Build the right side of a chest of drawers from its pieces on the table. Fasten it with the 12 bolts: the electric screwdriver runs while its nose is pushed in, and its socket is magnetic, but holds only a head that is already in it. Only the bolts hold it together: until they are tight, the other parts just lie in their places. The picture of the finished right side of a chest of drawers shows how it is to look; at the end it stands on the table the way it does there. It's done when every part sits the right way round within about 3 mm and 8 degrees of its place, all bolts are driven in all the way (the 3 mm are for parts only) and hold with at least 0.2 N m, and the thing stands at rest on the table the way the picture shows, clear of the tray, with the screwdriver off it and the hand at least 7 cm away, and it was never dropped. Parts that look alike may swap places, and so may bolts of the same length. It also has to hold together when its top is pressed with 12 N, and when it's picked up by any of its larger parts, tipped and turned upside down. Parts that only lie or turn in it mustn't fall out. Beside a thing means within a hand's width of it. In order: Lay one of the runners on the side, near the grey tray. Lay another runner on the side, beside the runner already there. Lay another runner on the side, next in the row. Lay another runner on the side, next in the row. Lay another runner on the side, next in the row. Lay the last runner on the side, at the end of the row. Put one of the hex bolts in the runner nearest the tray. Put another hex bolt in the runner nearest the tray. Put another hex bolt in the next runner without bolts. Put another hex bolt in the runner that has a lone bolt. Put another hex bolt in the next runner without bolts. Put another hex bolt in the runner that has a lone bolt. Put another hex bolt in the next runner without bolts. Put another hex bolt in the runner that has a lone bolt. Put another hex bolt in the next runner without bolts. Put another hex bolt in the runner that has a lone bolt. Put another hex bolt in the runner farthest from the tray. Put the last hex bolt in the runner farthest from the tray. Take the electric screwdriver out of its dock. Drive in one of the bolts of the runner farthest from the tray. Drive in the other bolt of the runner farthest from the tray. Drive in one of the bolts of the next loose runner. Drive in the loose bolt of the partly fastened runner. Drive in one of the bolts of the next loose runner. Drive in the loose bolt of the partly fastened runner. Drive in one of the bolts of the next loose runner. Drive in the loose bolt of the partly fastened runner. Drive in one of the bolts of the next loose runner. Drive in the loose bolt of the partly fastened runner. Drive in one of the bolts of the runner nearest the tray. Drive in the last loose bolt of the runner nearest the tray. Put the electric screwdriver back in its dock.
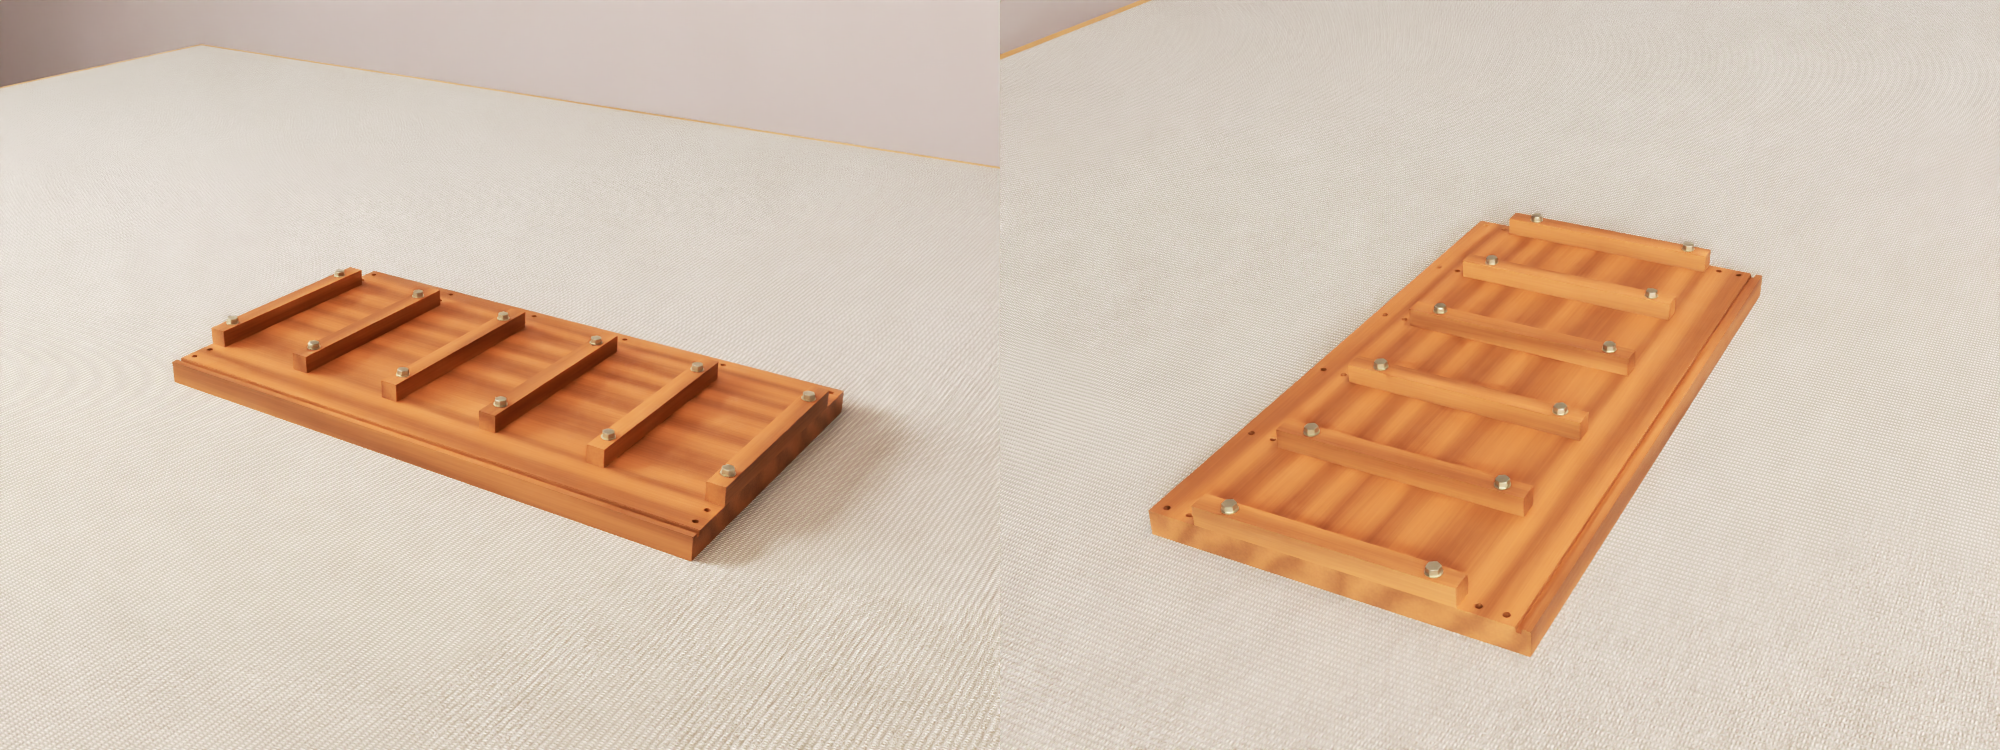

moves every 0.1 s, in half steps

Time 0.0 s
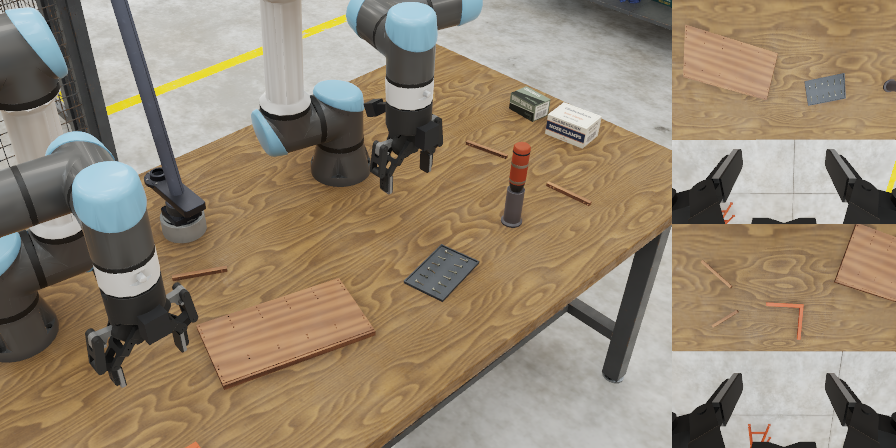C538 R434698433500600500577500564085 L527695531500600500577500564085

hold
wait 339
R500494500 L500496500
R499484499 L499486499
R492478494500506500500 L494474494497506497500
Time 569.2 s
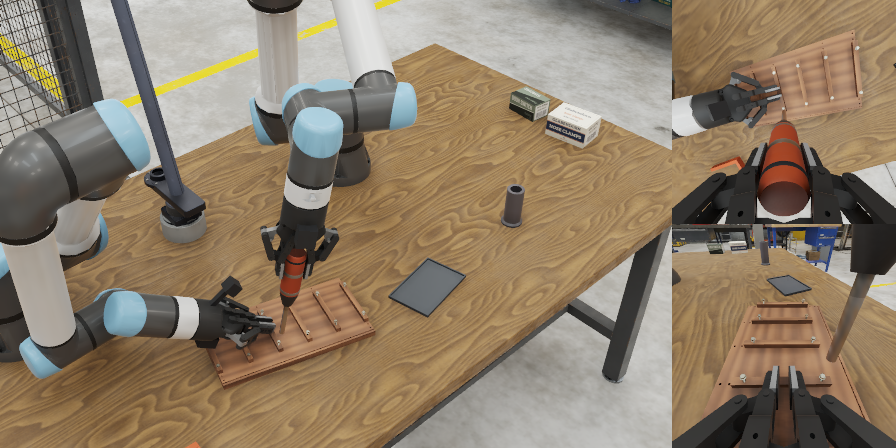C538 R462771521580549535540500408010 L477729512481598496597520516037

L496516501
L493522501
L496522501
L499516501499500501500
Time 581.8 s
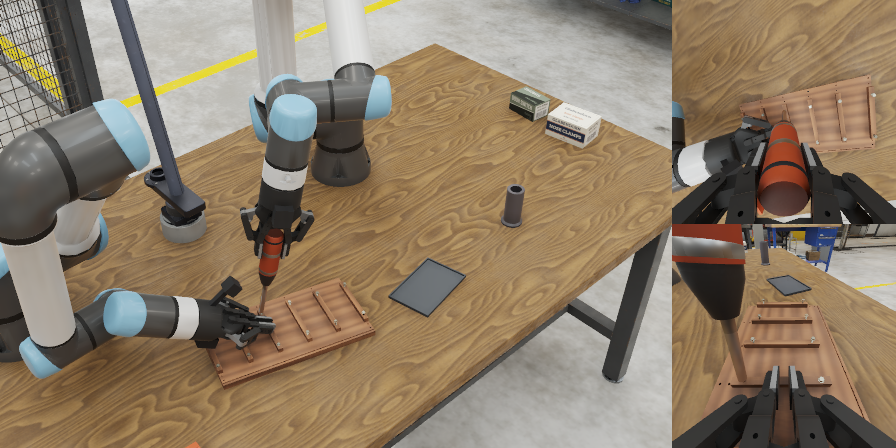C538 R462771521580549535540500408010 L466735533481598495597520517037

L479500496503500486500
L473500496503500483500
L472502497502500482500
L475504497500500483500
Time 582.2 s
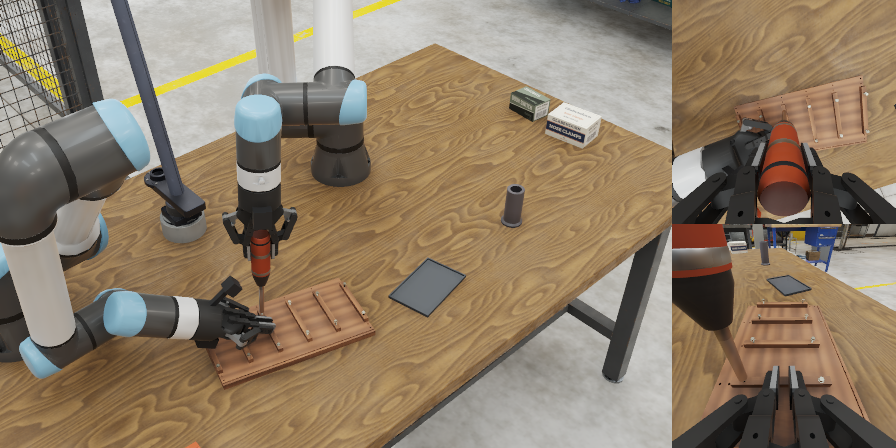C538 R462771521580549535540500408010 L461735532495600497598505517037

L480506497500500486500
L490510499501500493500
L497512500
hold
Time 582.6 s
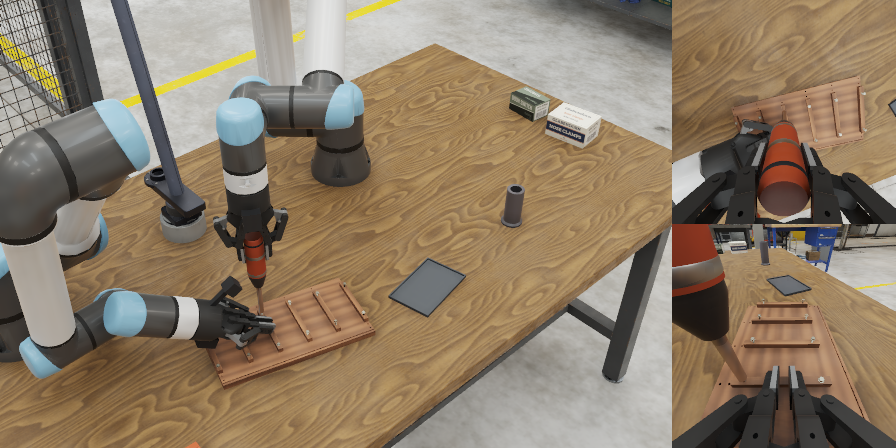C538 R462771521580549535540500408010 L459736532500600498598500517037

L500508500
hold
L500510500
hold
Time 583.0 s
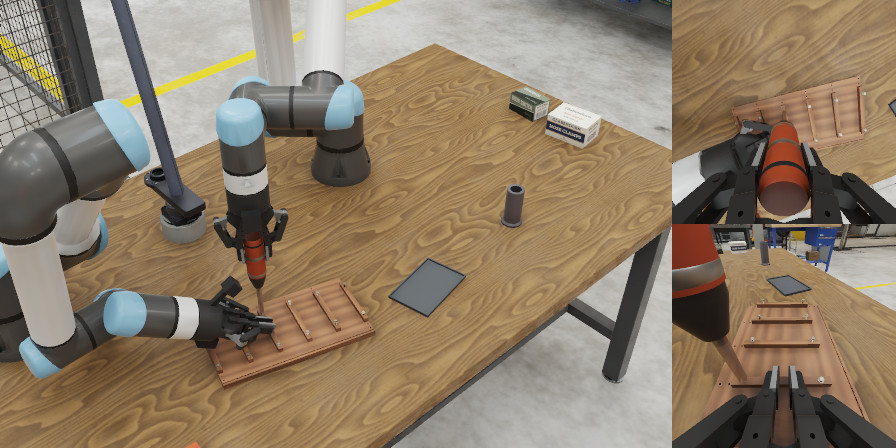C538 R462771521580549535540500408010 L459736532500600499598500517037

L500512503
hold
L501512501
L500512500
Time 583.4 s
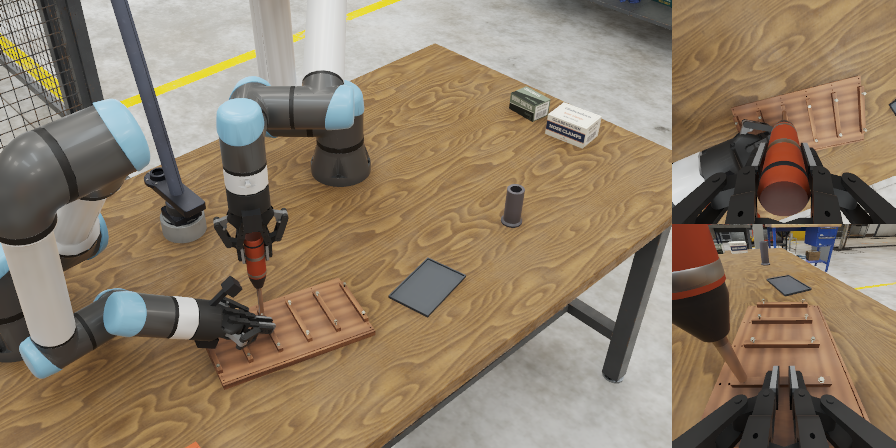C538 R462771521580549535540500408010 L459736532500600498599500517037

L500512500
hold
hold
L499512501
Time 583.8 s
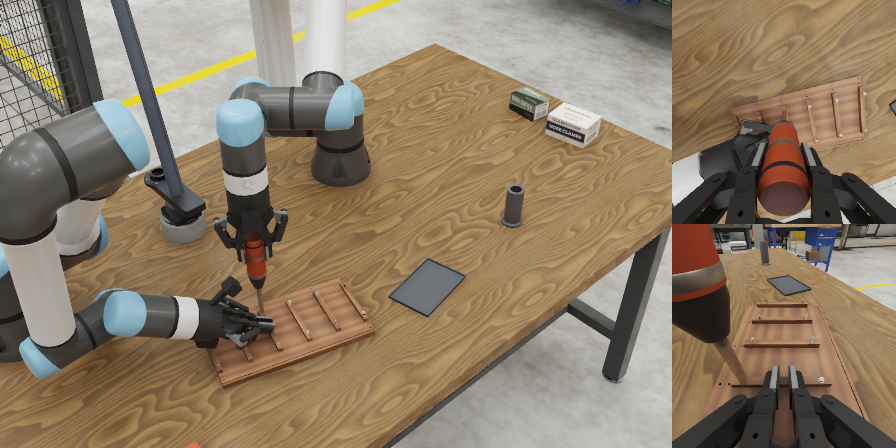C538 R462771521580549535540500408010 L459736532500600498598500517037

hold
L500512500
hold
L500512500
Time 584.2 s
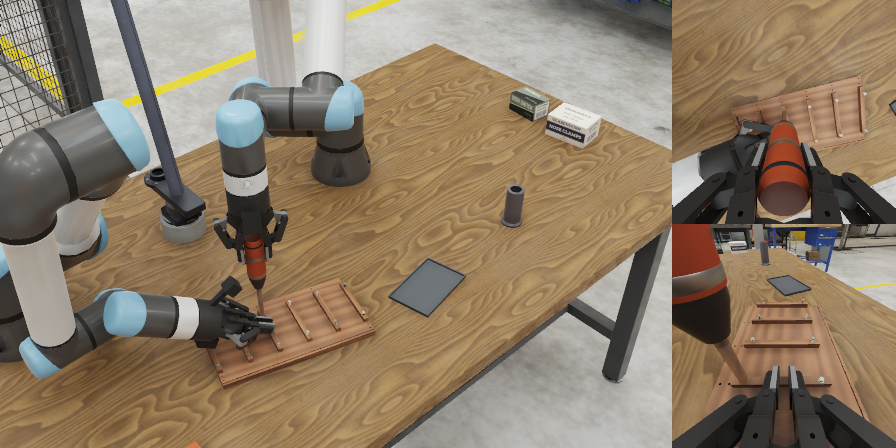C538 R462771521580549535540500408010 L459736532500600499598500517037

hold
L500514500
hold
hold
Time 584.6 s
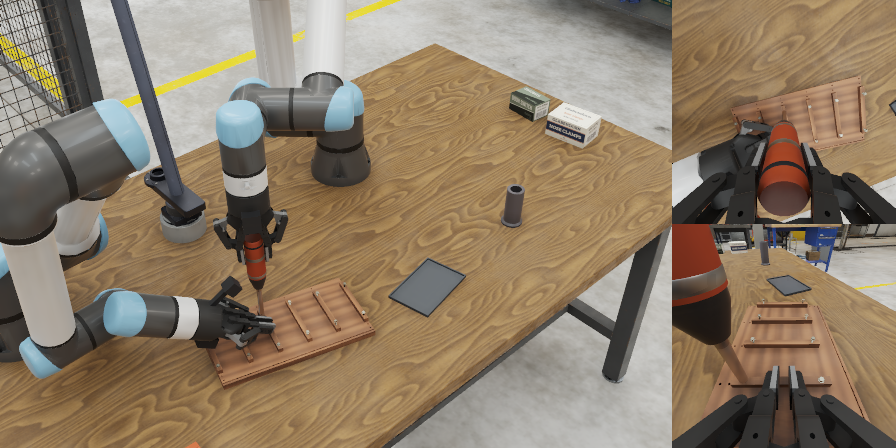C538 R462771521580549535540500408010 L458736531500600499598500517037

hold
hold
hold
L500514503
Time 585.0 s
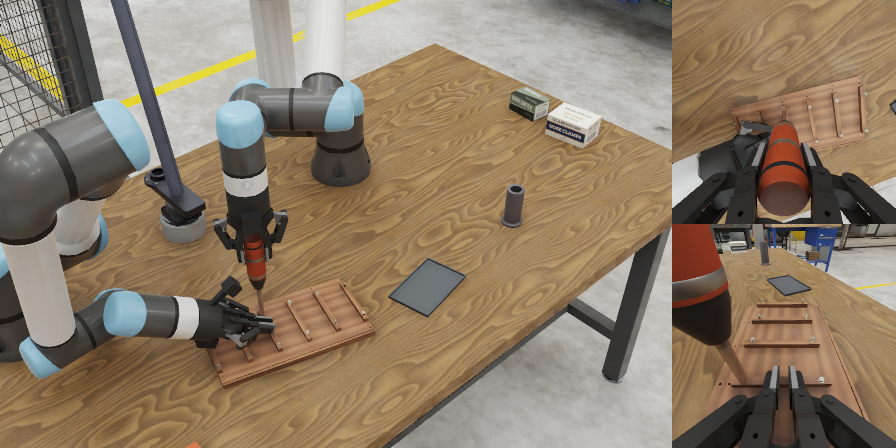C538 R462771521580549535540500408010 L458737531500600499598500517037

hold
hold
hold
hold
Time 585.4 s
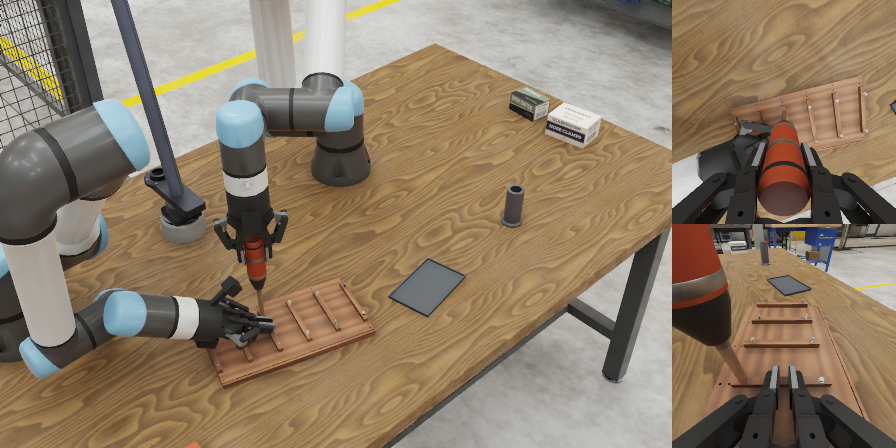C538 R462771521580549535540500408010 L458737532500600498598500517037

hold
hold
hold
hold
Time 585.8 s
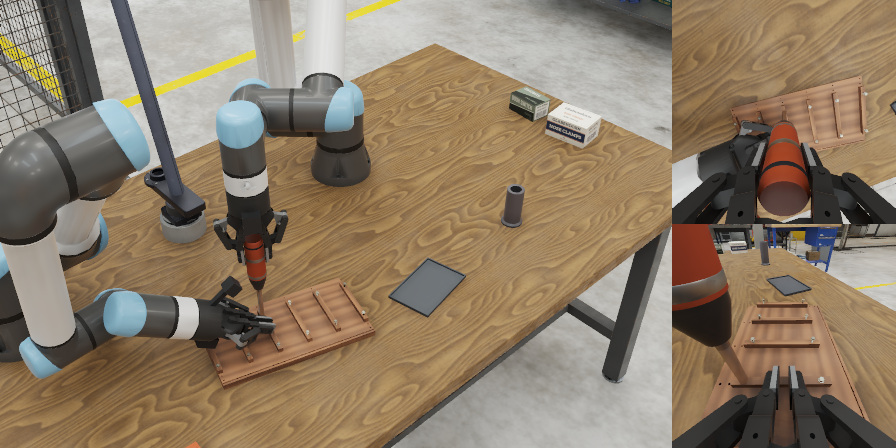C538 R462771521580549535540500408010 L458737532500600498598500517037

hold
hold
hold
hold
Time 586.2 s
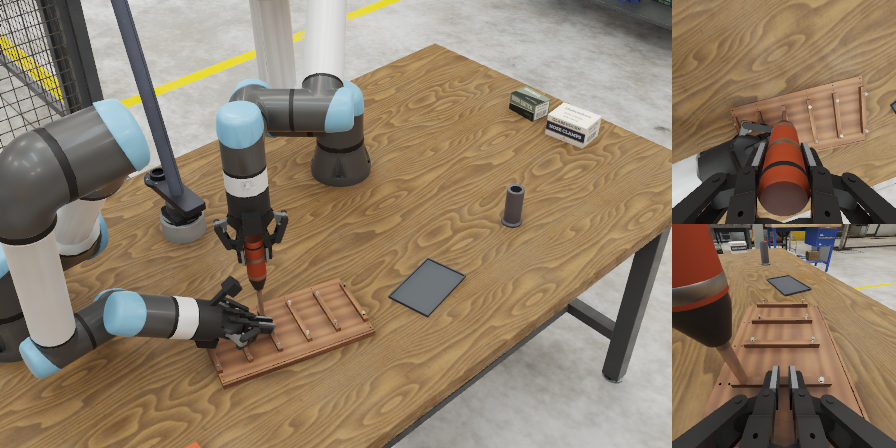C538 R462771521580549535540500408010 L458737532500600498598500517037

hold
hold
hold
hold
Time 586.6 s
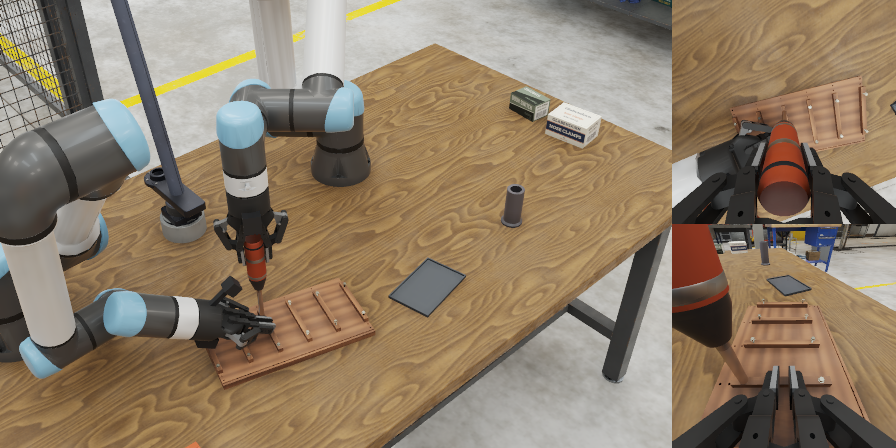C538 R462771521580549535540500408010 L459737532500600498598500517037

hold
hold
hold
hold
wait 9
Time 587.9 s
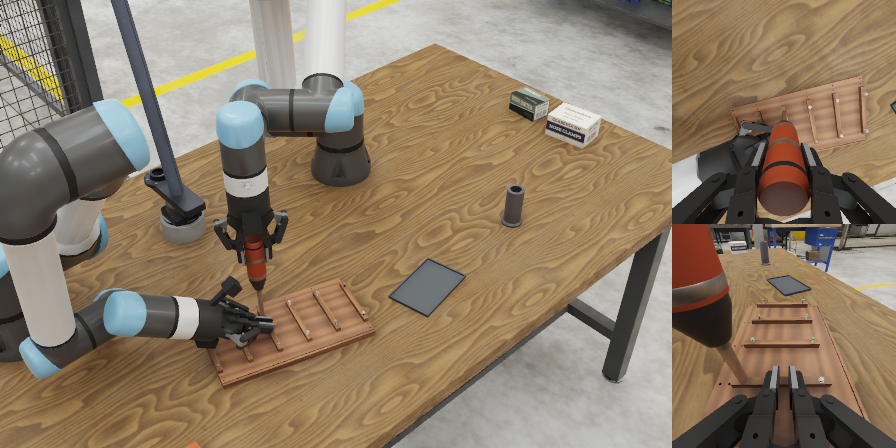C538 R462771521580549535540500408010 L459737532500600498598500517037

hold
hold
hold
hold
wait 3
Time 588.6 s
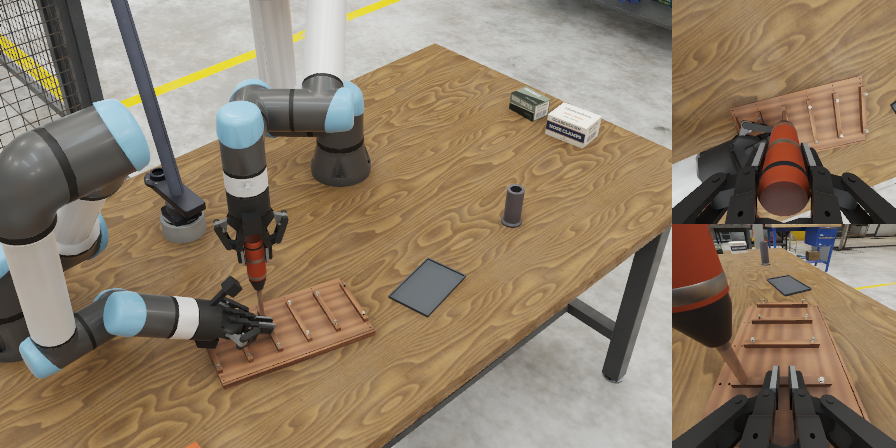C538 R462771521580549535540500408010 L459737532500600498598500517037

hold
hold
hold
hold
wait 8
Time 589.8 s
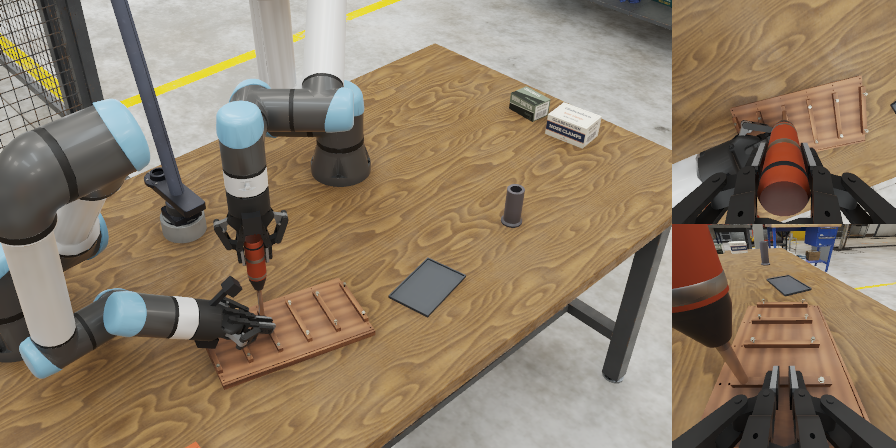C538 R462771521580549535540500408010 L459737532500600498598500517037

hold
hold
hold
hold
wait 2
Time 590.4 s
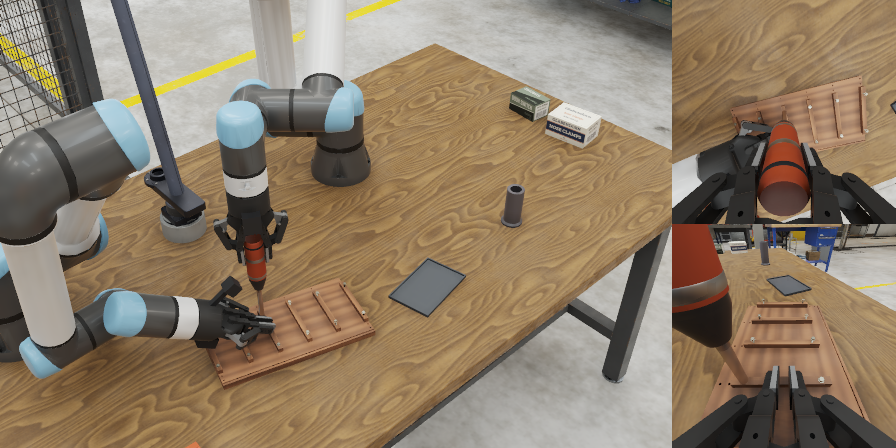C538 R462771521580549535540500408010 L459737532500600498598500517037

hold
hold
hold
hold
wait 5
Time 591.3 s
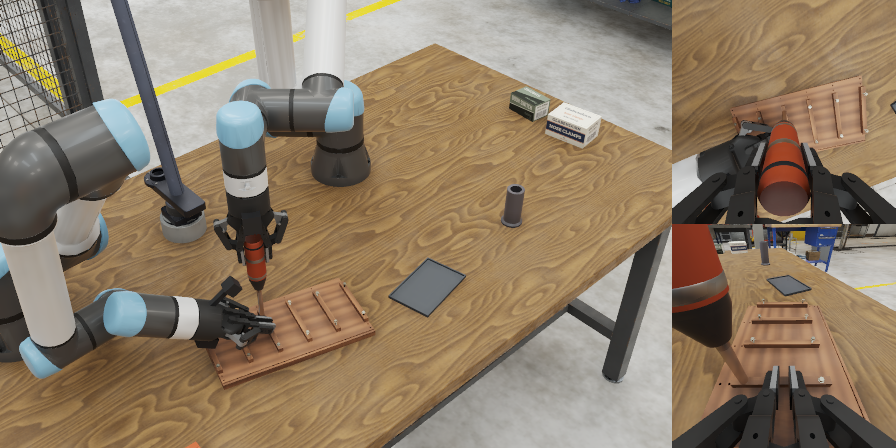C538 R462771521580549535540500408010 L459737532500600498598500517037

hold
hold
hold
hold
hold
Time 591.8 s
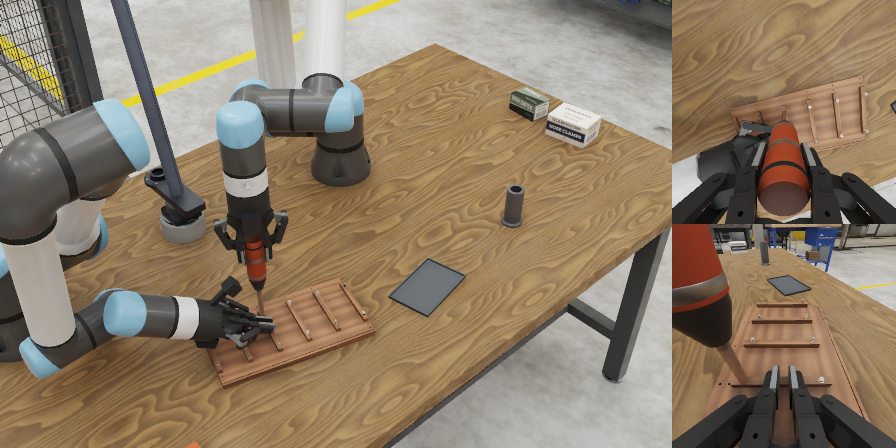C538 R462771521580549535540500408010 L459737532500600498599500517037

hold
hold
L500502500
L501492501
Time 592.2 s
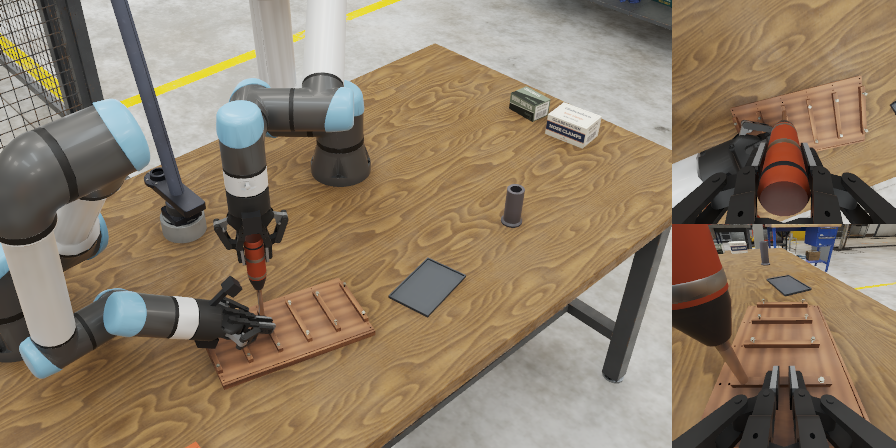C538 R462771521580549535540500408010 L459736532500600499598500517037

L501476501
L507466501
R503496500 L525464506499500504500
R507488501 L548478514499500510500
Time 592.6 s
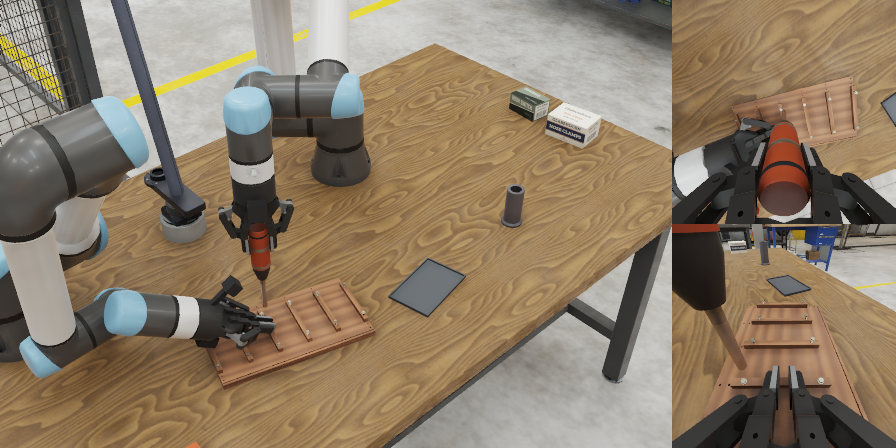C538 R462770521579550535540501408010 L462731533498600497598503517037

R524490513 L565486520499500516500
R541500521 L572490524499500516500
R552502524 L566490522497500517500
R551500523 L552490516499500516500
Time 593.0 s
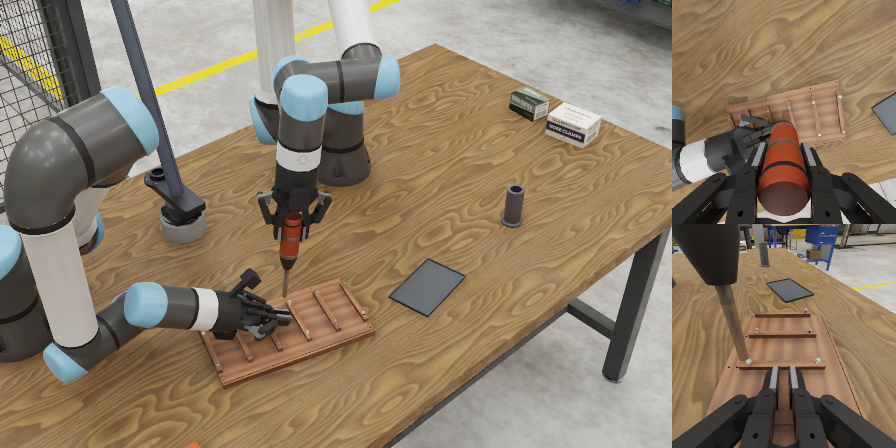C538 R471770525579550535540501409010 L477729538484599495597516517037

R537502517 L538492510499500513500
R518508510 L525494506499500507500
R507510504 L513498504500500503500
R503508500
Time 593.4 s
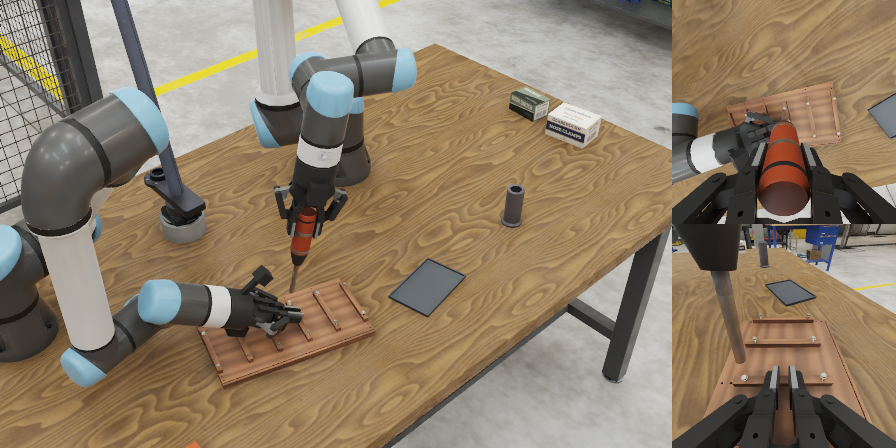C538 R475771527579550535540501409010 L481728539480598495596521517037

R500508500
L501498499
hold
hold
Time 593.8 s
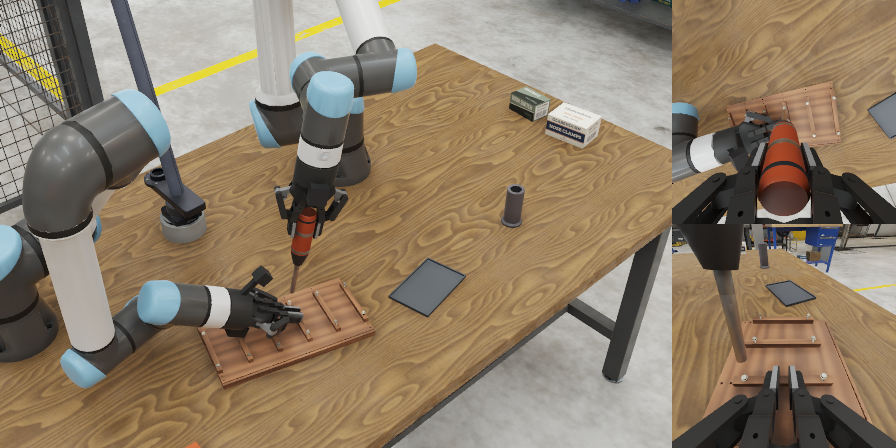C538 R475771527580549535540500409010 L482728539480598495596521517037

hold
hold
hold
hold
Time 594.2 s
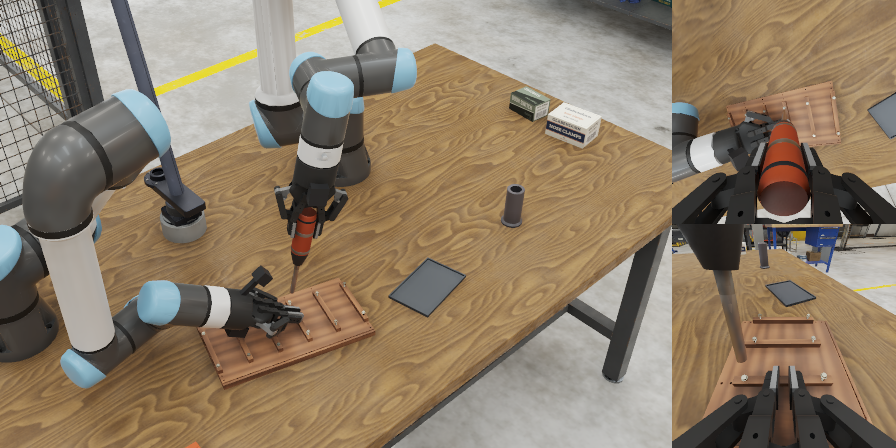C538 R475771527580549535540500409010 L482728539480598495596521517037

hold
hold
hold
hold
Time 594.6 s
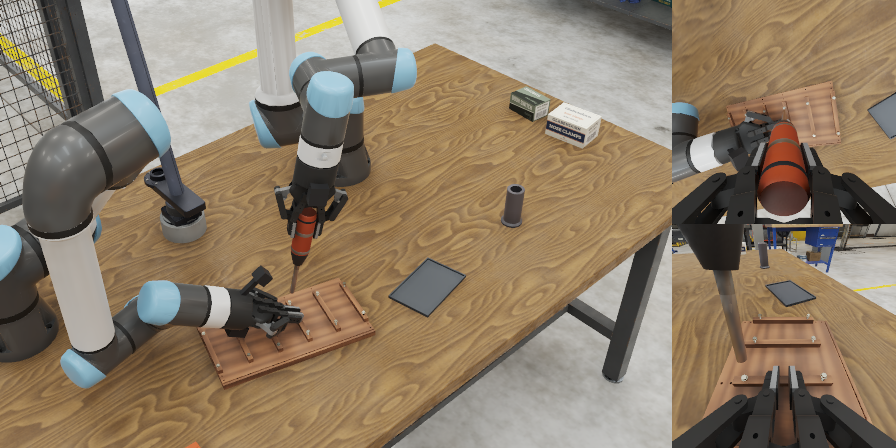C538 R475771527580549535540500409010 L482728539480598495596521517037

hold
hold
hold
hold
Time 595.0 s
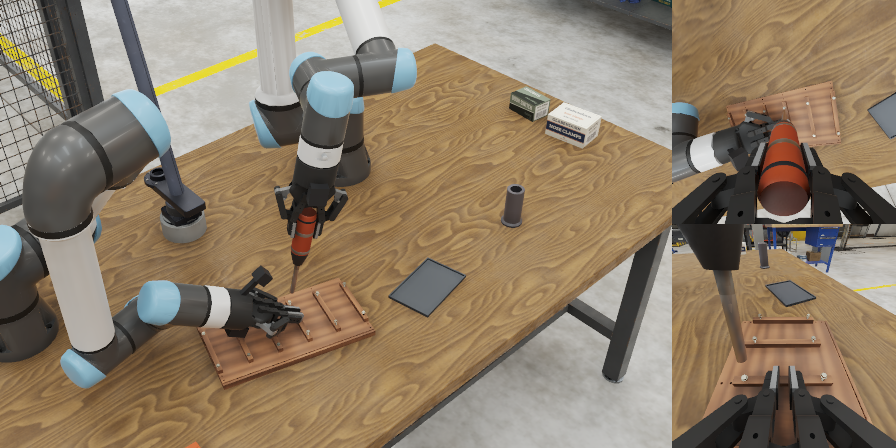C538 R475771527580549535540500409010 L482728539480598495596521517037

hold
hold
hold
hold
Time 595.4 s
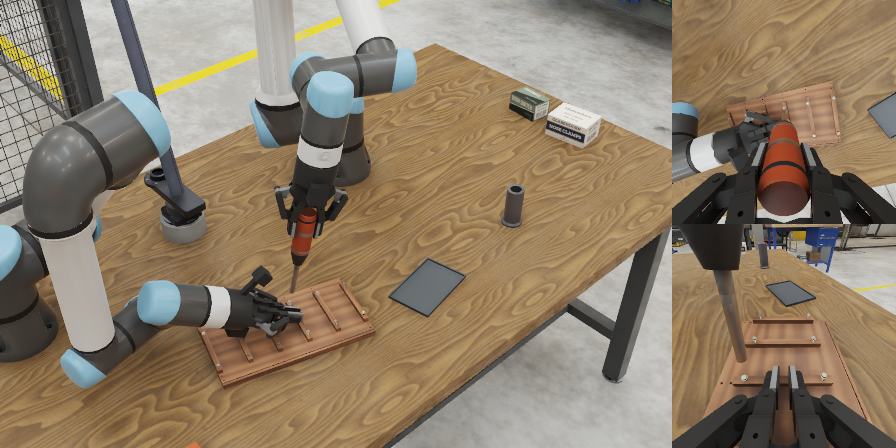C538 R475771527580549535540500409010 L482728539480598495596521517037

hold
hold
hold
hold
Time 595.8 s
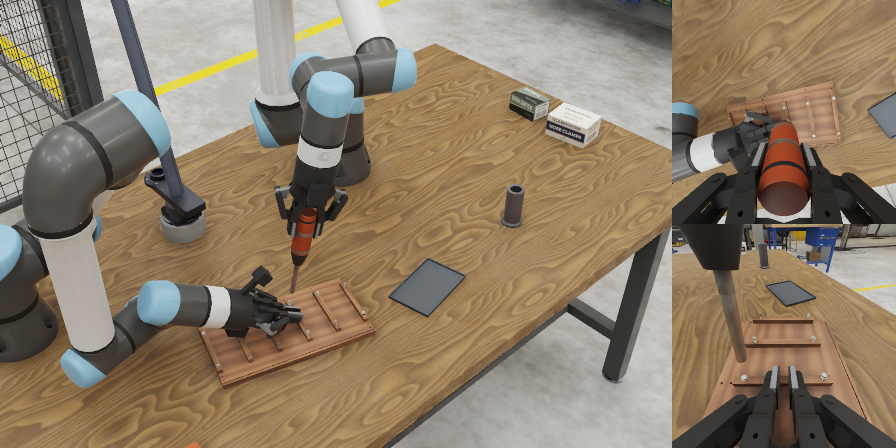C538 R475771527580549535540500409010 L482728539480598495596521517037

hold
hold
hold
hold
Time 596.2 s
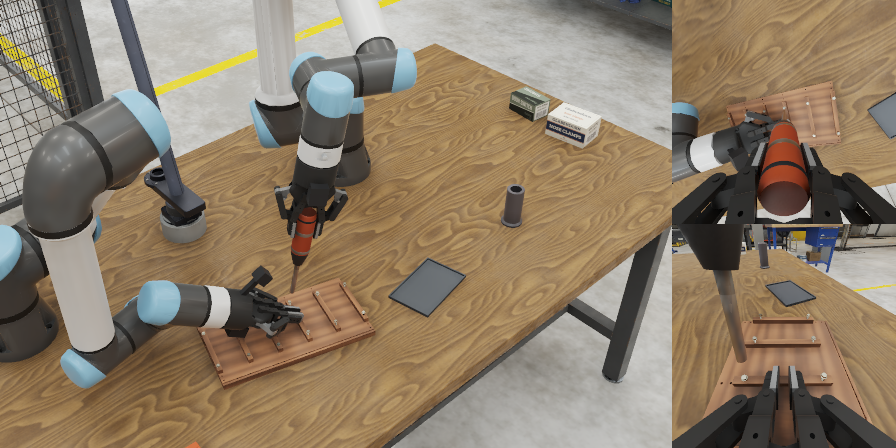C538 R475771527580549535540500409010 L482728539480598495596521517037

hold
hold
hold
hold
hold
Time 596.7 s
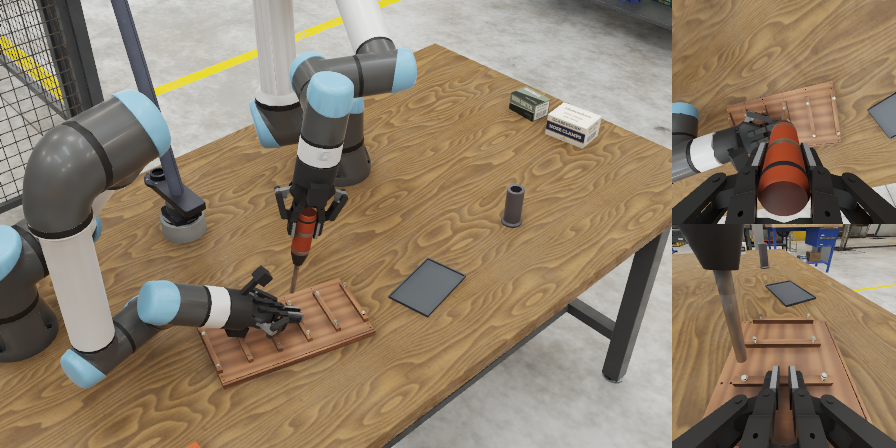C538 R475771527580549535540500409010 L482728539480598495596521517037

hold
hold
hold
hold
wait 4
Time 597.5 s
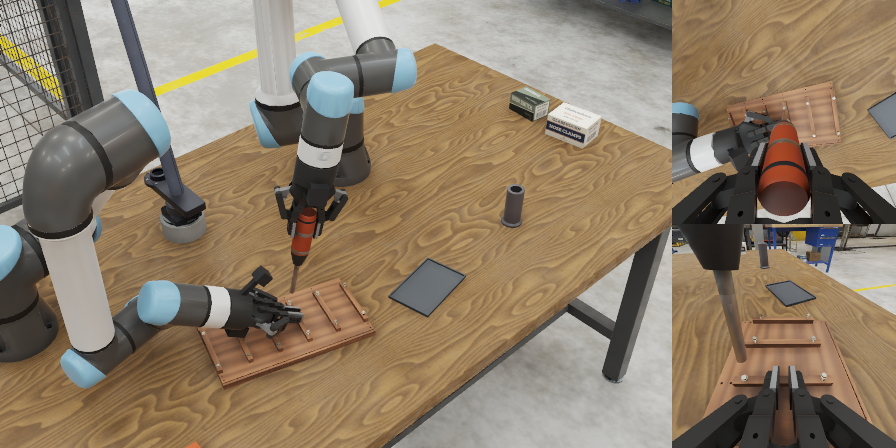C538 R475771527580549535540500409010 L482728539480598495596521517037

hold
hold
hold
hold
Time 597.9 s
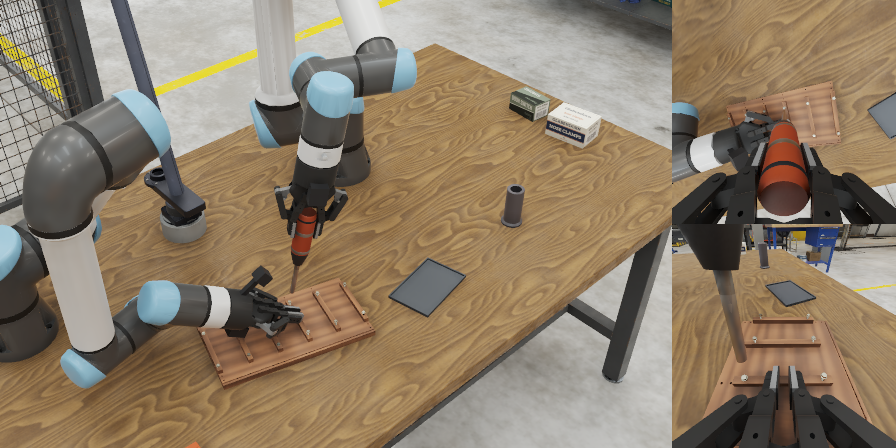C538 R475771527580549535540500409010 L482728539480598495596521517037

hold
hold
hold
hold
hold
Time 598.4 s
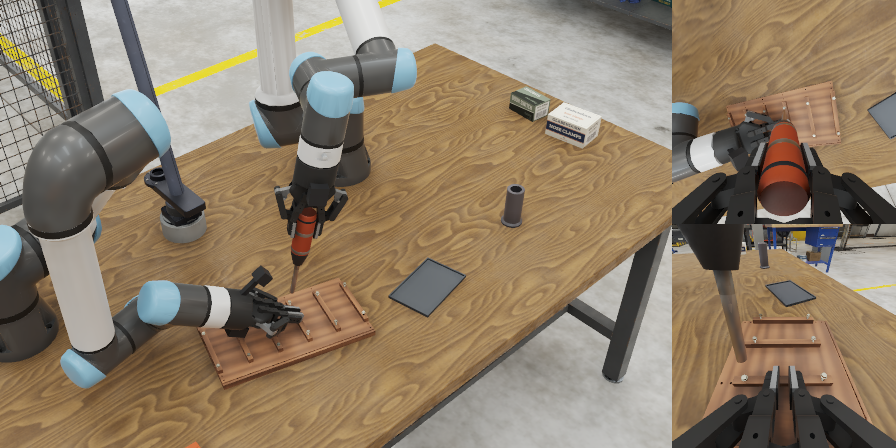C538 R475771527580549535540500409010 L482728539480598495596521517037

hold
hold
hold
hold
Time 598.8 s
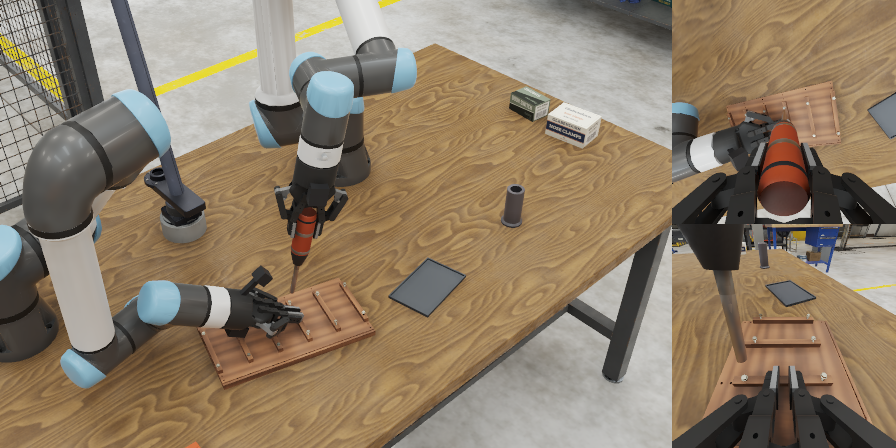C538 R475771527580549535540500409010 L482728539480598495596521517037

hold
hold
hold
L500502500
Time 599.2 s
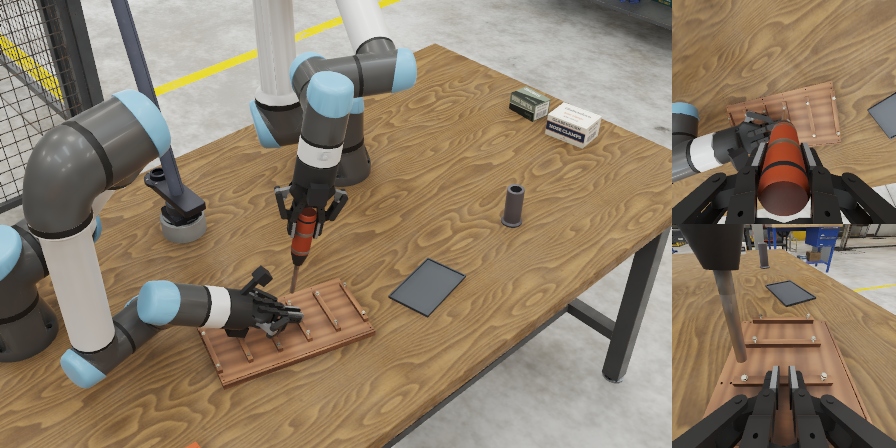C538 R475771527580549535540500409010 L482728539480598495596521517037

L497508500
L496516501
L493524501
L494524503
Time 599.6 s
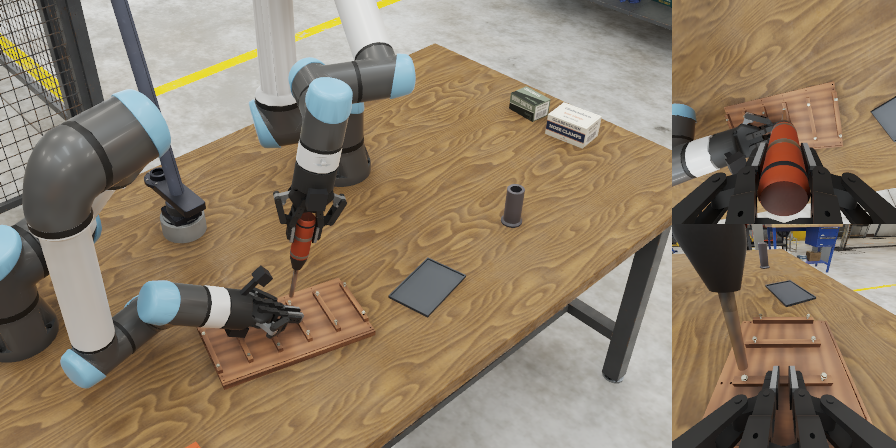C538 R475771527580549535540500409010 L481732539480598495596521517037

L499518501
L500510500
L499508499
hold
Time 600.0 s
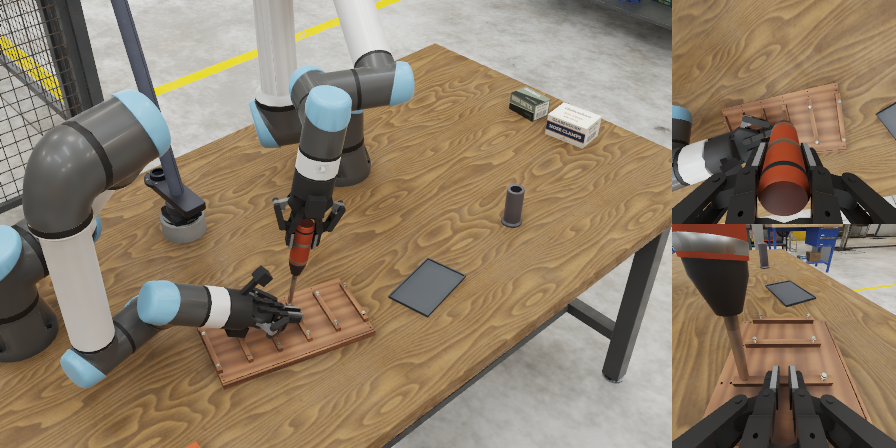C538 R475771527580549535540500409010 L480735539479598495596521517037

L497504500
L494502500
L494502500
L490502499500500497500
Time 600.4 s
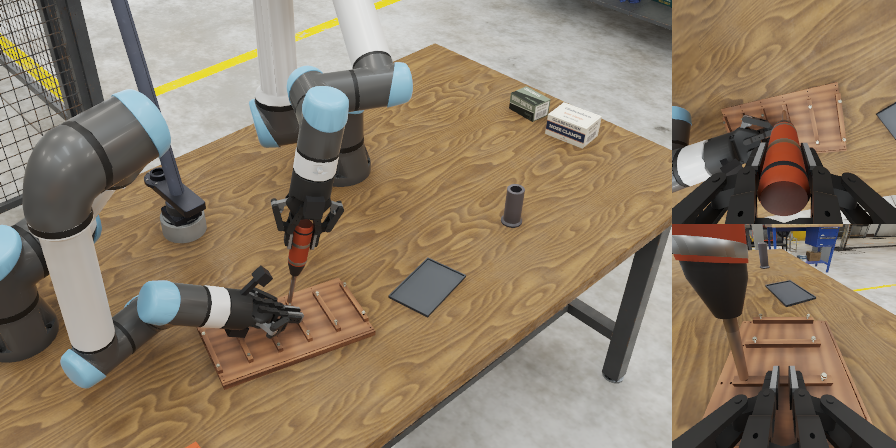C538 R475771527580549535540500409010 L480735539480598495597520517037

L484502499500500492500
L477500497503500486500
L470500496503500483500
L472502497503500483500
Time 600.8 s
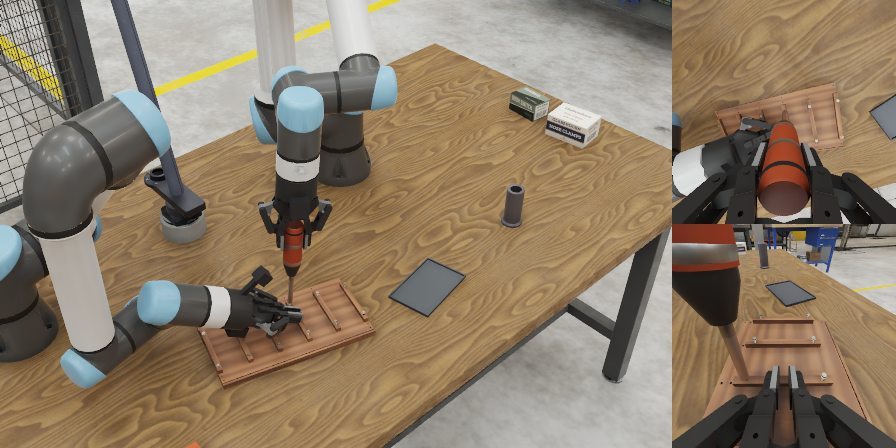C538 R475771527580549535540500409010 L475735538492600497598509517037

L475504497501500484500
L483508497500500492500
L493510499500500497500
L500510500
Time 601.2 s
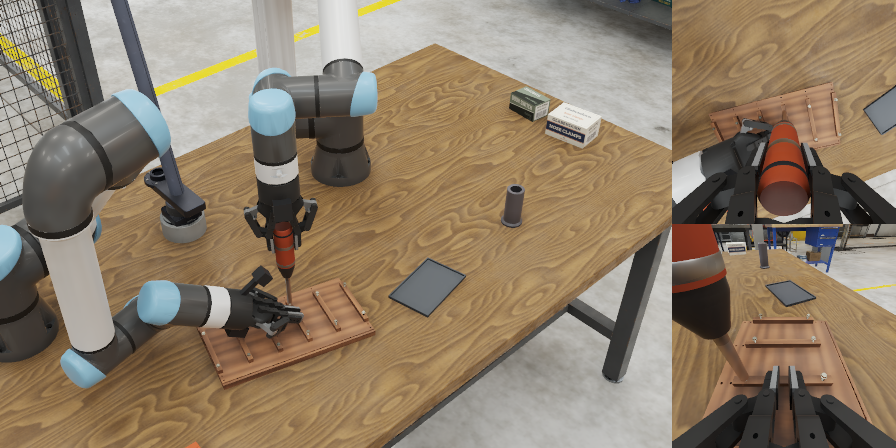C538 R475771527580549535540500409010 L472735538501600499599499517037

hold
L500510500
hold
L500510500
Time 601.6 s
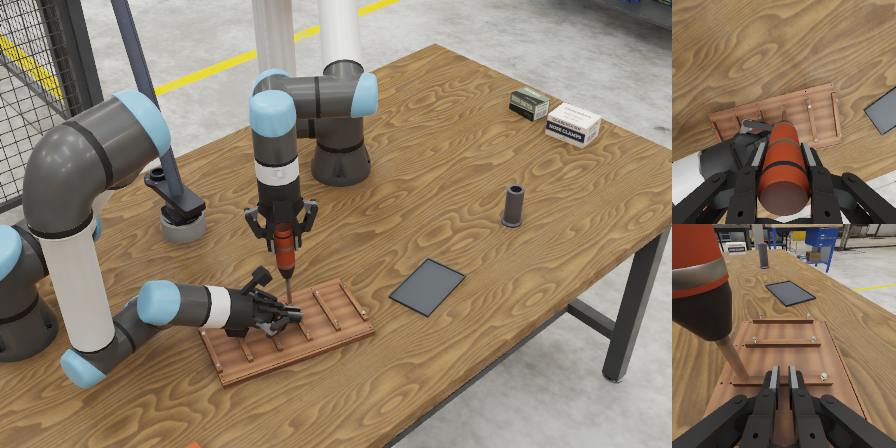C538 R475771527580549535540500409010 L472736538501600499599500517037

hold
L501510501
hold
L501512501
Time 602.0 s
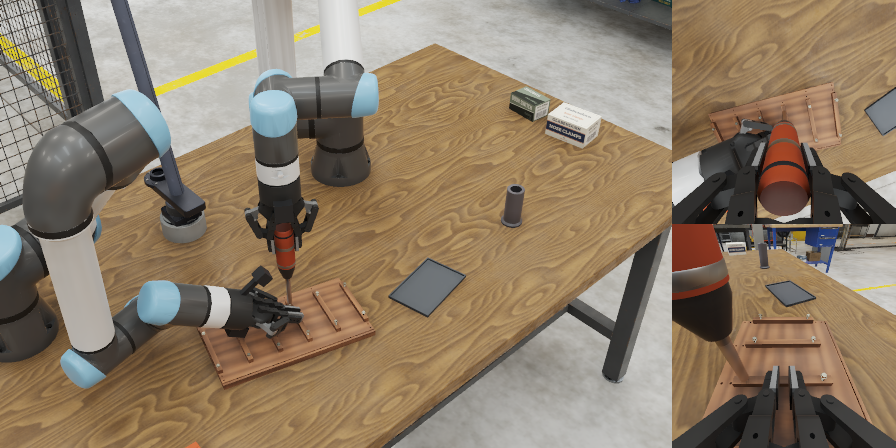C538 R475771527580549535540500408010 L472736538500600498599500517037

hold
hold
L501512501
hold
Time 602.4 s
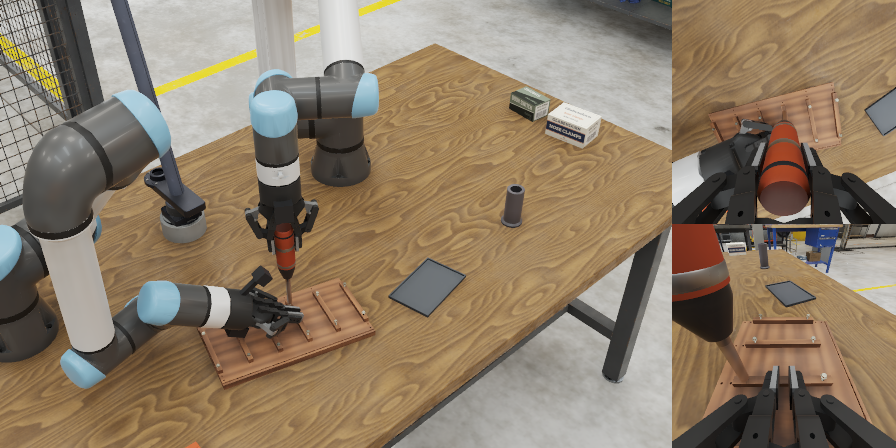C538 R475771527580549535540500409010 L472736538500600498599500517037

L503512500
hold
L500512500
L500512500
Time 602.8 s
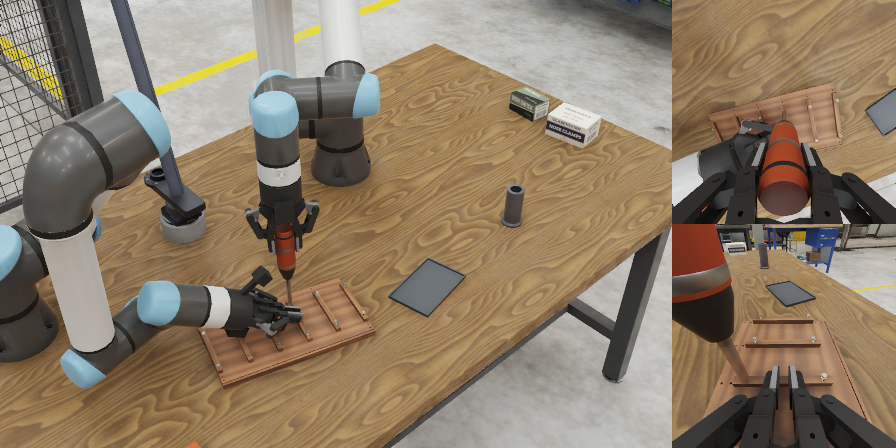C538 R475771527580549535540500409010 L472736538500600499599500517037

hold
L501514501
hold
hold
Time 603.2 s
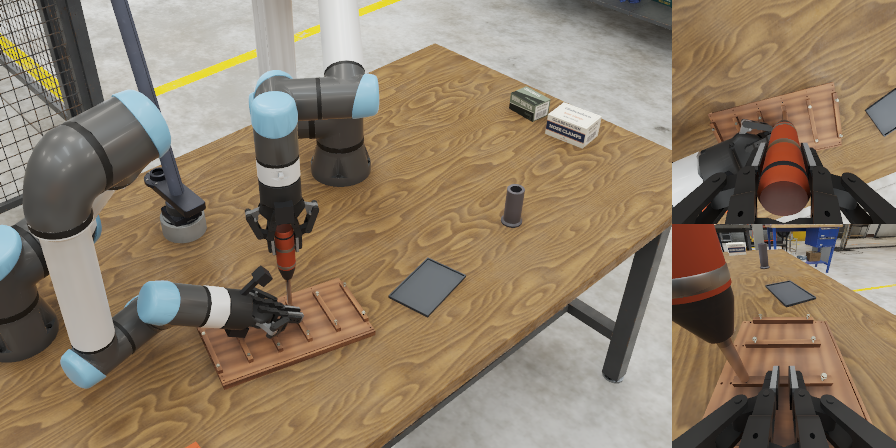C538 R475771527580549535540500409010 L472736538500600499599500517037

L500514500
hold
L501516501
hold
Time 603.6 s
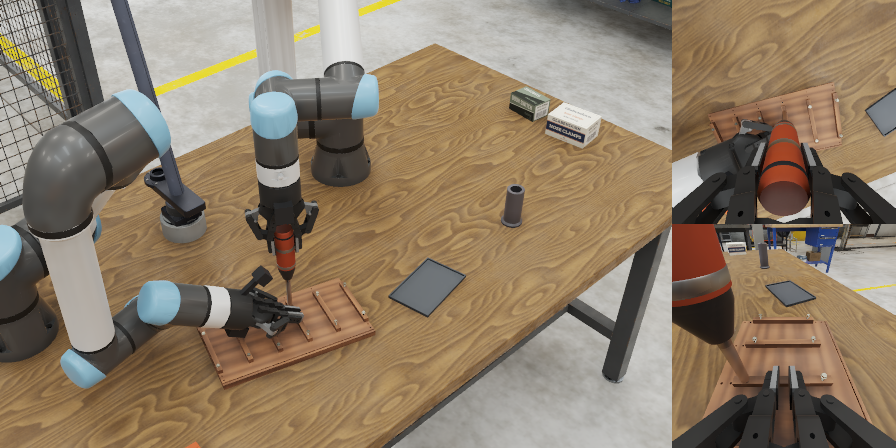C538 R475771527580549535540500409010 L472736538500600499599500517037

L501516501
hold
hold
hold
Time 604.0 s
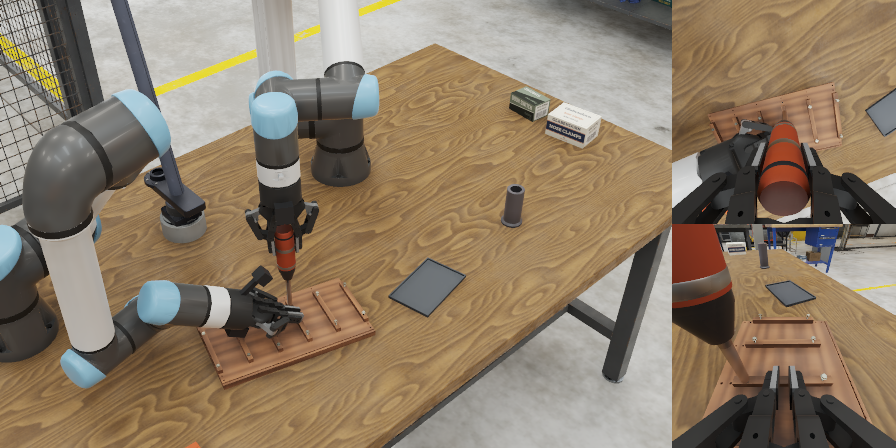C538 R475771527580549535540500408010 L472737538500600499599500517037

hold
hold
hold
hold
